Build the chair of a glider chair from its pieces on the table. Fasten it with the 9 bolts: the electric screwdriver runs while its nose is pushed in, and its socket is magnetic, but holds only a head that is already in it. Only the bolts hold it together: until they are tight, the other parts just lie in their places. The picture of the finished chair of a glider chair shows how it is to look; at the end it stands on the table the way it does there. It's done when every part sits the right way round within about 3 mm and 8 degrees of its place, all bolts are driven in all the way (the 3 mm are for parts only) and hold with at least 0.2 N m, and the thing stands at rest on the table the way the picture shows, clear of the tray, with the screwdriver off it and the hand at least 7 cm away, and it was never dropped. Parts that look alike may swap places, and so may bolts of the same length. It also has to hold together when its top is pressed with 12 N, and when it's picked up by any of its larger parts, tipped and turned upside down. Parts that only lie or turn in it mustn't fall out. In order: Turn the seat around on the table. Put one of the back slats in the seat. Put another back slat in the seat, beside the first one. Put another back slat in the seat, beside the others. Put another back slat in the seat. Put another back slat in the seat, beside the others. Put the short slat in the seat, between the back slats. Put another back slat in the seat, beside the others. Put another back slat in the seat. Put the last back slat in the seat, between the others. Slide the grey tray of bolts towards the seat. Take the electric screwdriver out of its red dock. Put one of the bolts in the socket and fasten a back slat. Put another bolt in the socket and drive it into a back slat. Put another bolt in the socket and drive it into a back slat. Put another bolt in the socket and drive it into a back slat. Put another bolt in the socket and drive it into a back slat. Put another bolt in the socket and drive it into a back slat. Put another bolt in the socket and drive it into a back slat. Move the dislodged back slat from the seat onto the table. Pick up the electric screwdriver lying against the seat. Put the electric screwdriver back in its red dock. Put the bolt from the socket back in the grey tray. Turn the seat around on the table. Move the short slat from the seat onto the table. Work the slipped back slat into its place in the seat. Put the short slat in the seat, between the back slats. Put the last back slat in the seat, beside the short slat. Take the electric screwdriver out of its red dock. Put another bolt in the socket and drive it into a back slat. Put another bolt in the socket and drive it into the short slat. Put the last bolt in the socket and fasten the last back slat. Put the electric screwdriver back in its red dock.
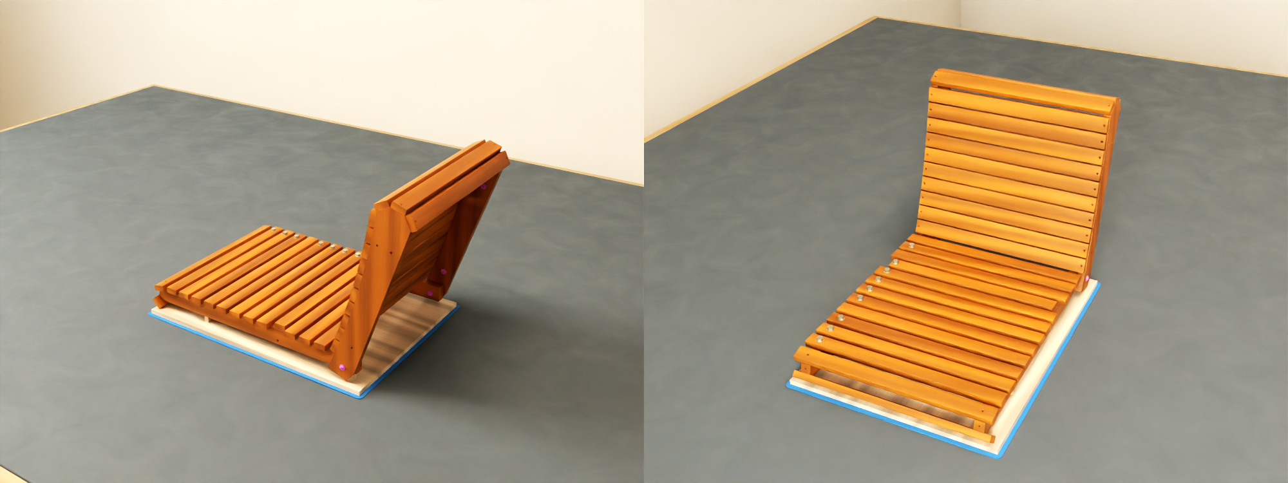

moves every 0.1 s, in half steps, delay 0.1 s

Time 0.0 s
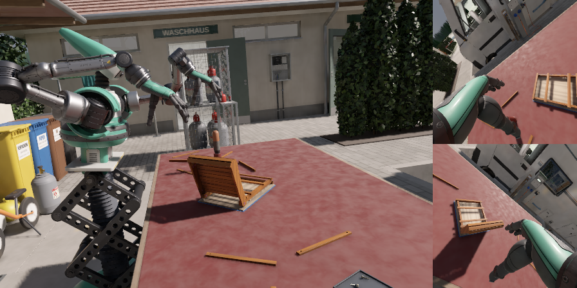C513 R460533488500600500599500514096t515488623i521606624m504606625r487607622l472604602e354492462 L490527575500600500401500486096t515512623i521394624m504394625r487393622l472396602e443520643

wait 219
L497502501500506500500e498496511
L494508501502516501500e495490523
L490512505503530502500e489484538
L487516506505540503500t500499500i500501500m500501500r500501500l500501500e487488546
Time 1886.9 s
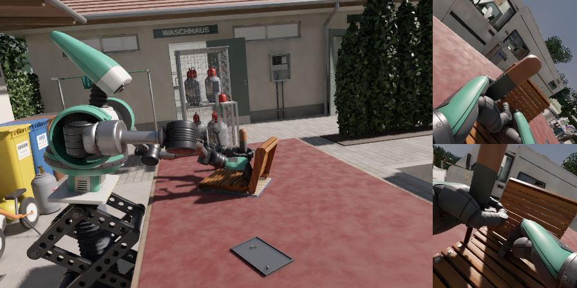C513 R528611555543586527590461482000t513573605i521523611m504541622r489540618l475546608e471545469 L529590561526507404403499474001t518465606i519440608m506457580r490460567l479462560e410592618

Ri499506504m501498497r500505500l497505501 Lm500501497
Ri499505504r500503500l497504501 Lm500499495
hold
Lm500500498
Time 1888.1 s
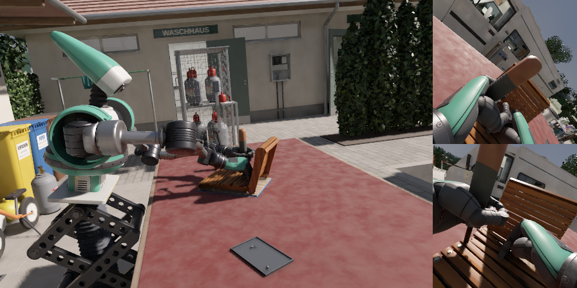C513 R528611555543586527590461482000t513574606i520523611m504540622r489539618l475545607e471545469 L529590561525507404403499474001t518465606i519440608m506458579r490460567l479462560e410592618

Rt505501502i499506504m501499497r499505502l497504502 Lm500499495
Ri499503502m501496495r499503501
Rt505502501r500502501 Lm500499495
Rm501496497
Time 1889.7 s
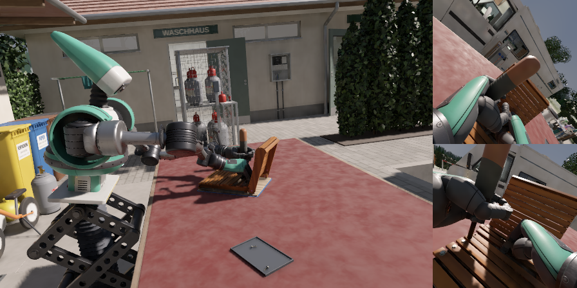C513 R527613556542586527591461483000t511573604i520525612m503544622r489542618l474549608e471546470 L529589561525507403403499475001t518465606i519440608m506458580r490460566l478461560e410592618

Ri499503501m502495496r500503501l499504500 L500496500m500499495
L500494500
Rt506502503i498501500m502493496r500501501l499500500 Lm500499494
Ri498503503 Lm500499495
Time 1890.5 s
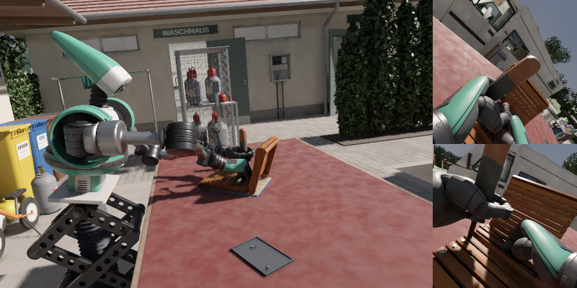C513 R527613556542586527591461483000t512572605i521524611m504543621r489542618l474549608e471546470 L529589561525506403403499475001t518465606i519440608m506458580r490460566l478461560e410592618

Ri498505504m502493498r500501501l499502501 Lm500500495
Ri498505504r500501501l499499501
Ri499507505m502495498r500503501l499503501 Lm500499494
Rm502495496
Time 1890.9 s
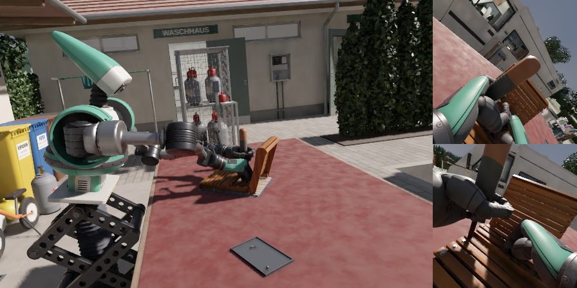C513 R527613556542586528590461483000t512572605i520524611m503544623r488543619l473550609e471546470 L529589561525506403403500475001t518465606i519440608m507458580r490460566l478461560e410592618

Ri499506504
Rt505502504i498504503m502492496r500500501l499498500
Ri499505504m501495498r500502501l499500501
Rt505502503i499506504m501496498l499501500 Lm500499496
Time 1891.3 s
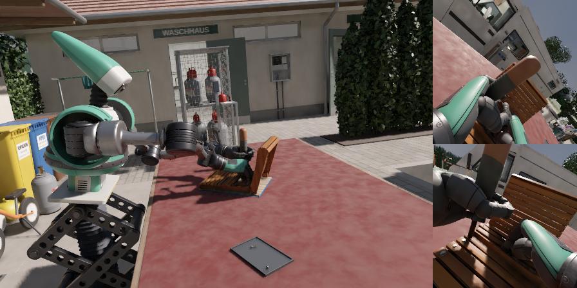C513 R528613556542586528591461483000t512572605i520524611m504543621r488544618l473551609e471546470 L529589561525507403403499475001t518465606i519440608m506458579r490460566l479461560e410592618

Rl500503500 Lm500499494
hold
hold
R501502498i498504504m502492497r501500501l499498501 L499496502
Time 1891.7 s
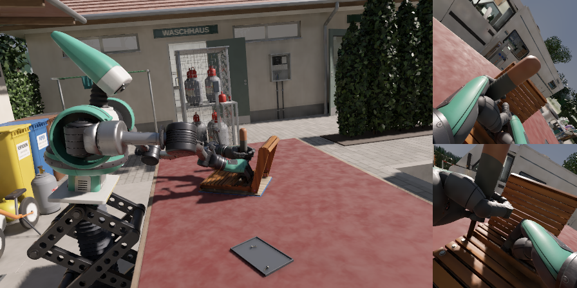C513 R528613556542586528591461483000t512572605i520524611m503544622r488544618l473551609e471546470 L529589561525507404403499474001t518465606i519440608m507458580r490460566l478462560e410592618

R501504498i499506505m502495498r500501501l499501501 L499494502
R501508498l499499500
Rt505502504i499505503m502494497l500502500
R499506497 Lm500499495
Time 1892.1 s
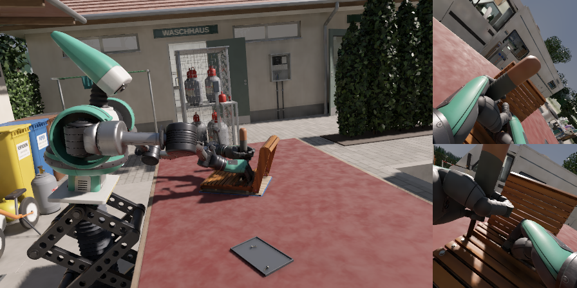C513 R528614556542586528590461483000t512572605i520525612m504543622r488544619l472551609e471546470 L529589561525507403403499475001t518465606i519440608m506458580r490460566l478462560e410592618

Rt506502502m501497498
Ri498506505m502494497r501499500 L500494500m500499494
Ri497505505m502493497l500497500
Rt505502504 Lm500499495
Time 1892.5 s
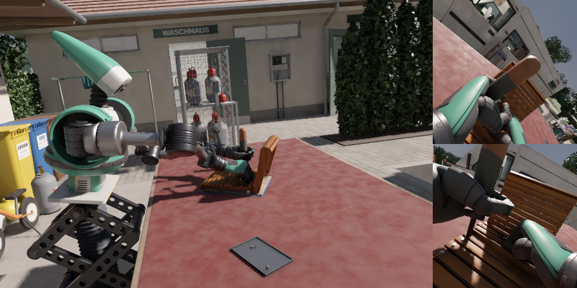C513 R528614555543586528590461482000t512572604i521523610m503544622r488545619l472552609e471547470 L529589561525507404403499474001t518465606i519440608m507458580r490460566l478462560e410592618

Ri498506504m502495497r501501500l500501500
Ri499504502
hold
hold
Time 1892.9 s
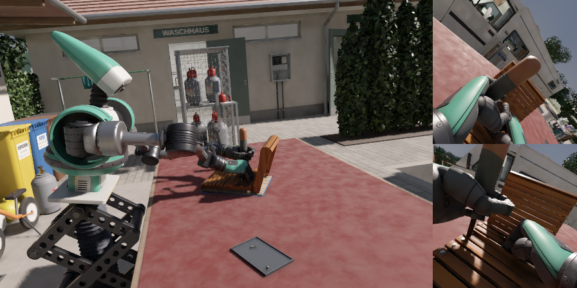C513 R528614555542586528590461482000t512572605i520525612m503544622r488545619l472552609e471547470 L529589561525506404403499474001t518465606i519440608m507458580r490460566l478462560e410592618

Rt505503502
Ri498506505m501495498r501500500l500499500
Ri498505504m502493497r501499500l500496500
Rt505502504i498504504
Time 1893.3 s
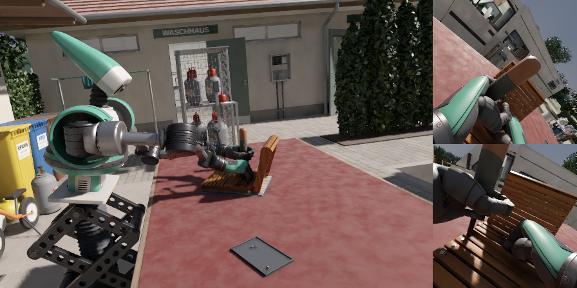C513 R528614555542586528590461482000t512572605i521524611m503544622r488545619l472553610e471547470 L529588561525506404403499474001t518465606i519440608m507458580r490460566l478462560e410592618

Ri499506504m502495496r500501500l500501500 Lm500499494
R498506499t506502503m502495496 L499494502
Rt505503501i499504502m501497497 L497492501
R496506499i498507505r500503501 Lm500499495
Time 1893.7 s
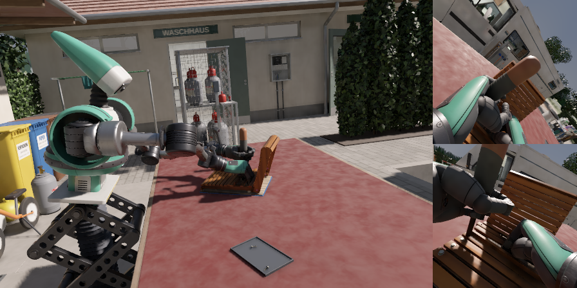C513 R528614555542586528590461482000t513572606i521523610m504541620r488543618l472551610e471547470 L529588561526507404403499474001t518465606i519440608m506458580r490460566l479461560e410591618

R496512499t505502503i497506506m501495498r500500501l500497500 L500492500
R498514499i498508506m501496498r500501501l500499500
Rm501496498l500501500 Lm500499495
Lm500499494
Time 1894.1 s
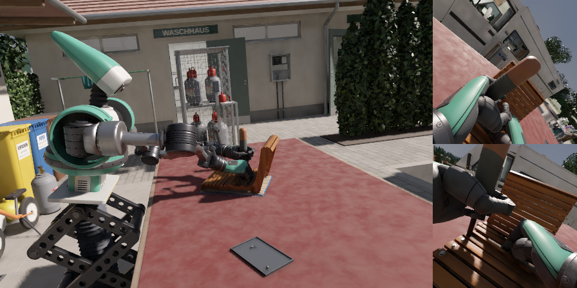C513 R528614556543586528590461482000t512572604i521525613m503543622r488546620l472550610e471547470 L529588561526507404403499474001t518465606i519440608m507458580r490460566l478462560e410591618

hold
Rt505501505i497504504m502492497r501498500l500497500
hold
R497512498i498506504m502495497r501500500l501499500 Lm500499496
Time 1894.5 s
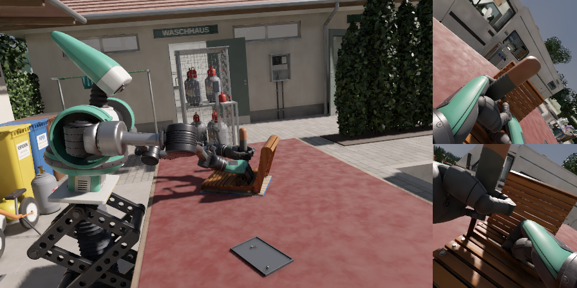C513 R528614556543586528590461482000t512572604i521524611m503544622r488545619l472552610e471547470 L529588561526506404403499474001t518465606i519440608m507458579r490460566l478461560e410592618

Rt505502504i499504502m502495496l501503499
hold
Rl500502500
Rt505501505i498504503m502493496l499499500
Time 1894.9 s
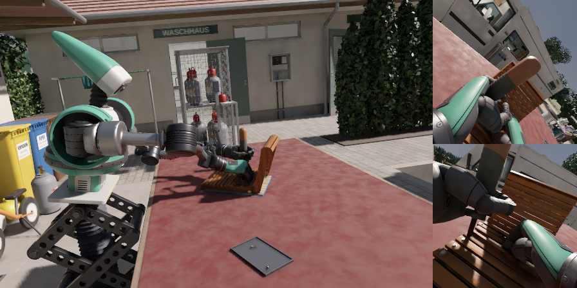C513 R528614556543586528590461483000t512573604i520525612m503545622r488546620l473552609e471547470 L529588561526506404403499474001t518465606i519440608m507458580r490460566l478461560e410592618

Ri498503503m502491496r501498499l500496500
hold
Ri499505503m502493496r501500500l500501500
Rl500503500
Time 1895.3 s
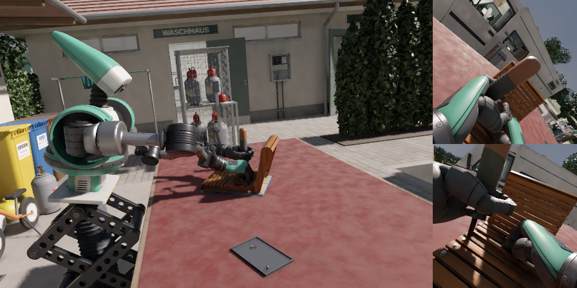C513 R528614556543586528590461483000t512573603i520526613m503546623r488545619l472550609e471547470 L529588561526506404403499474001t518465606i519440608m507458580r490460566l478461560e410592618

R498516496
Ri498503503m502491497r501499500l500499500
Rt505500506l500497500
R498512496i498504503m502493496r501500500
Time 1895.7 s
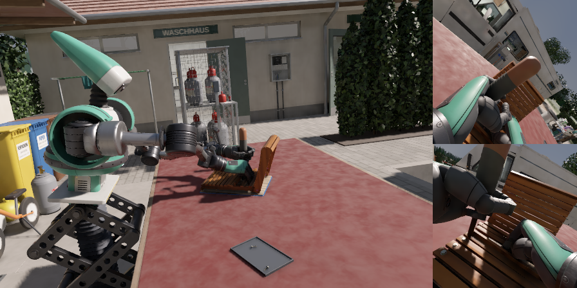C513 R528614556543586528590461483000t512573603i520524612m503545622r488545619l472552609e471547470 L529588561526505404403500474001t518465606i519440608m507458580r490460566l478461560e410592618

R497512498t506501503i499503501m502495496l500502500 Lm500499494
Rt506501504
hold
R497514498t505501504i499506504m501496498 Lm499499496
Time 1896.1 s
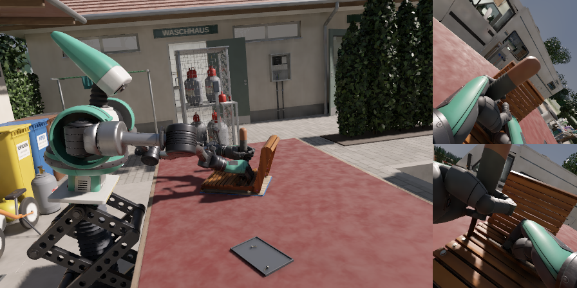C513 R528614556543586528590461483000t512573604i520524611m504543621r488544618l472552609e471547470 L529588561526506404403500474001t518465606i519440608m507458579r490460566l478461560e410592618

R497512498i498505504m502492497r501500500l500496500 Lm499499494
Ri499507505m502495497r501501500l501500500
hold
Lm500499496
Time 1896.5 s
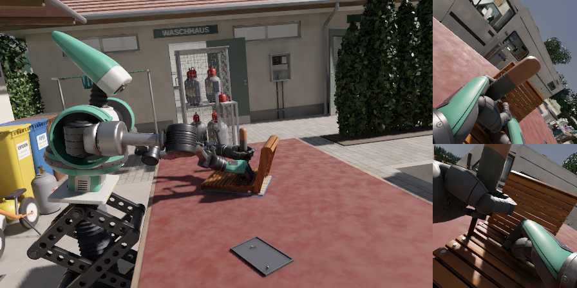C513 R528614556543586528590461483000t512573605i520524611m504543622r488544619l472551609e471547470 L529588561526506404403500474001t518465606i519440608m506458579r490460566l478461560e410592618

R497514498l500501500
Rr500502501
R498512496i498505505m502493498r500500501l500499500
Ri498507505m502495498r500501501l499500500
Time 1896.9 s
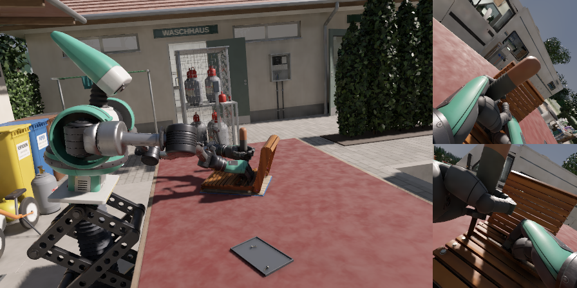C513 R528614556543586528590461483000t512573605i520524611m504543621r488544618l473553609e471547470 L529588561526506404403500474001t518465606i519440608m506458580r490460566l478461560e410592618

Ri499505504 Lm500498494
Ri499504502l500501500
hold
Lm500499495
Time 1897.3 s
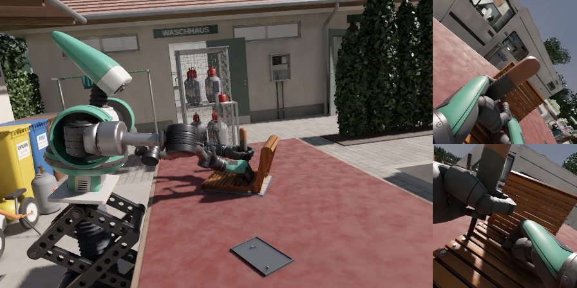C513 R528614556543586528590461483000t512573605i520525612m504543621r488545619l472553609e471547470 L529588561526505404403500474001t518465606i519440608m506458580r490460566l478461560e410592618

Ri498504503m502492497r501499500l500496500
Ri499506505m502495498r501500500l500499500
R497516498m502495497 Lm500499495
R497512498i499506504l501502500
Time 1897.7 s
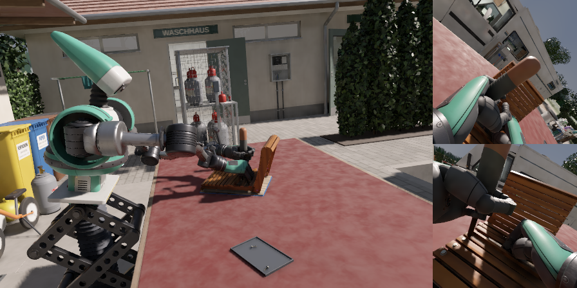C513 R528614556543586528590461483000t512573604i520525612m503545622r488546620l472551609e471547470 L529588561526506404403500474001t518465606i519440608m507458580r490460566l478461560e410592618

R497512498 Lm500499494
Lm500499495
hold
R498516496 Lm499499496
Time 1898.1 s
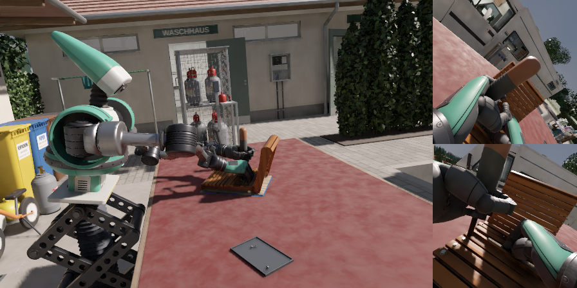C513 R528614556543586528590461483000t512573604i520524611m503544621r488545619l472553609e471547470 L529588561526506404403500474001t518465606i519440608m507458580r490460566l478461560e410592618

R497512498 Lm499499496
Rt505502502
hold
hold
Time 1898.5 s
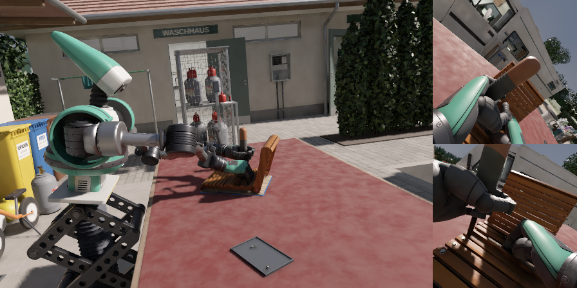C513 R528614556543586528590461483000t512573605i520524611m504542621r489542618l472553609e471547470 L529588561526506404403500474001t518465606i519440608m506458580r490460566l479461560e410592618

Rt506501503 Lm500498494
R498512496
hold
Lm500499495
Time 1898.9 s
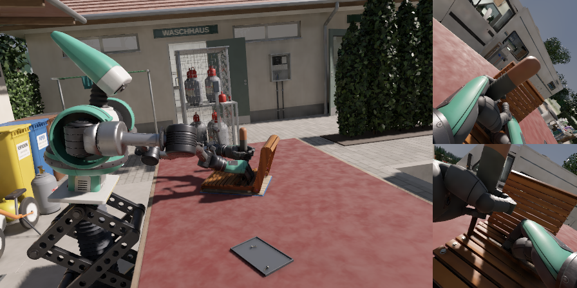C513 R528614556543586528590461483000t511573605i519525611m504543621r489542618l472553609e471547470 L529588561526506404403500474001t518465606i519440608m506458580r490460566l479461560e410592618

hold
Lm500499494
Rt506500505
Lm500499496
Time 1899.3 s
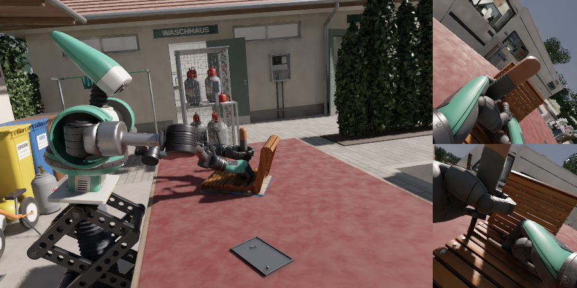C513 R528614556543586528590461483000t512574604i520525612m504544621r488544618l472553609e471547470 L529588561526506404403500474001t518465606i519440608m506458580r490460566l478461560e410592618

Lm500499494
hold
Lm500499496
Rt506501503
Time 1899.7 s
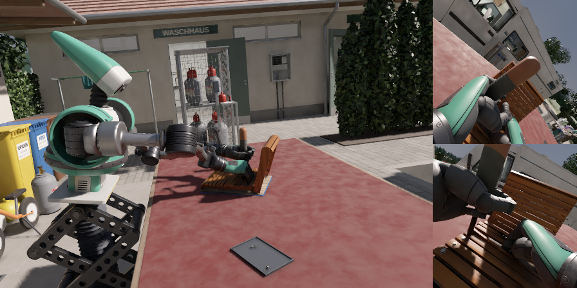C513 R528614556543586528590461483000t511573605i519525612m504544621r489542618l472553609e471547470 L529588561526506404403500474001t518465606i519440608m507458580r490460566l478461560e410592618

Rt506501504
hold
hold
Lm500498494
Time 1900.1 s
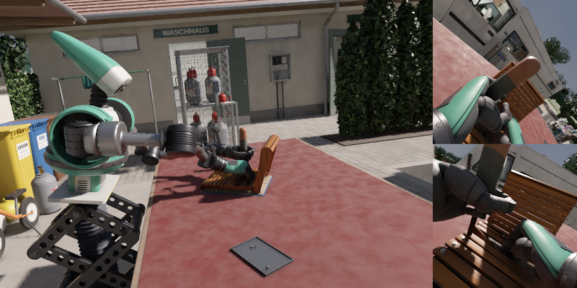C513 R528614556543586528590461483000t511574604i519525612m503544621r489543618l472553609e471547470 L529588561526506404403500474001t518465606i519440608m507458580r490460566l478461560e410592618

L499496502
hold
Rt506500505
Lm500499495
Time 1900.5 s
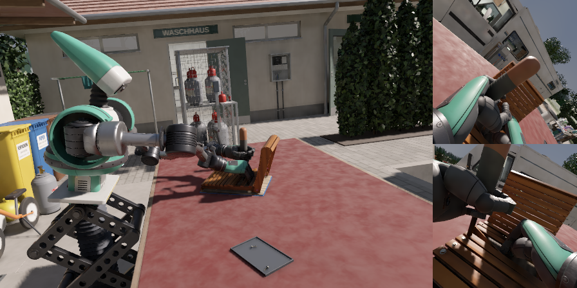C513 R528614556543586528590461483000t511574604i519526612m503544621r488543618l472553609e471547470 L529588561526506404403500474001t518465606i519440608m507458580r490460566l478461560e410592618

hold
Rt506501502
Lm499499494
Rt506500504
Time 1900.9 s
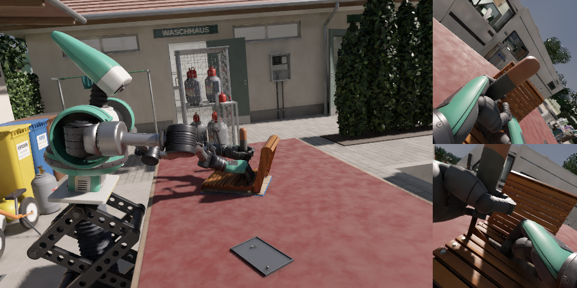C513 R528614556543586528590461483000t511574604i519526612m503544621r488543618l472553609e471547470 L529588561526506404403500474001t518465606i519440608m507458580r490460566l478461560e410592618

hold
hold
hold
Rt506501503
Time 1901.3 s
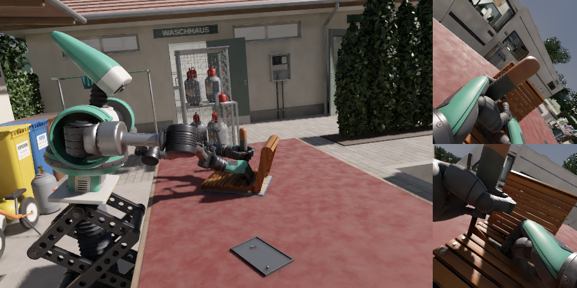C513 R528614556543586528590461483000t512574605i519526612m504544621r488543618l472553609e471547470 L529588561526506404403500474001t518465606i519440608m506458579r490460566l479461560e410592618

hold
hold
hold
hold
